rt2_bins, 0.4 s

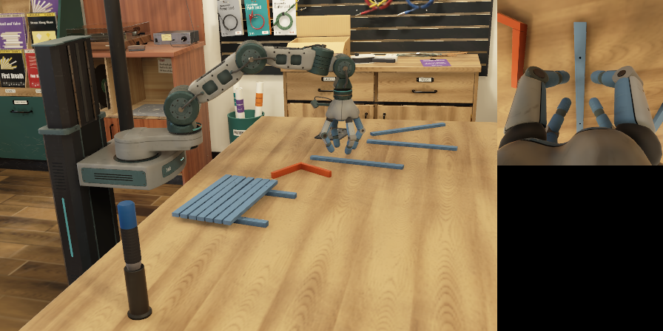R 706 192 817, -1 0 -100, 82 57 -1, 58, tips 0 -38 158, 39 0 157, 0 39 158, -39 0 158. Base. Camera 994 -1666 1400, -30 90 -32, 95 30 -5

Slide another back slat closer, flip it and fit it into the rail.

0 128 128 126 128 128 128 162 128 128 128 128 128 128 128 128 128 128 128 128 128 128 128
